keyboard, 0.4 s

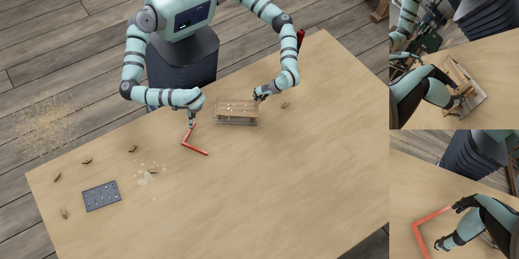R -11 1367 872, -2 92 -38, 8 38 92, 71, tips 13 -2 104, 20 81 105, 5 81 105. L 297 1389 1002, 0 100 1, 100 0 -7, 5, tips 13 -27 104, 13 -52 105, 5 -38 53. Base. Camera 1492, 0 86 52, 100 0 0

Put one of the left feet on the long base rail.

L> a2 f12 w1 i1 j1 x5
